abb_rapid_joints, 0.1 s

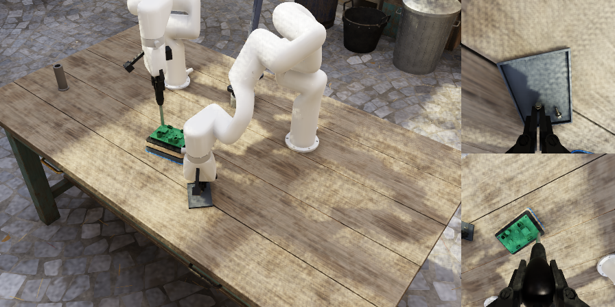R joints 30 -16 7 130 2 66 -119, 370 -87 1009, 1 0 -100, -42 -91 -1, 34. L joints -8 20 21 129 -1 39 48, 486 209 790, -13 -9 -99, 57 -82 0, 3. Camera 1283 988 1878, -59 -48 -65, -63 77 0
T_ROB_R: MoveAbsJ [30.2,-15.7,7.2,129.6,2.2,65.7,-119.1], vmax, fine, tool0;
T_ROB_R: g_MoveTo 33.8;
T_ROB_L: MoveAbsJ [-8.2,19.9,21.5,128.9,-1.1,38.5,48.5], vmax, fine, tool0;
T_ROB_L: g_MoveTo 2.8;

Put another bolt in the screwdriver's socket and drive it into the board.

T_ROB_R: MoveAbsJ [30.2,-15.9,7.2,130.8,2.2,64.4,-119.1], vmax, fine, tool0;
T_ROB_R: g_MoveTo 10.4;
T_ROB_L: g_MoveTo 0.0;
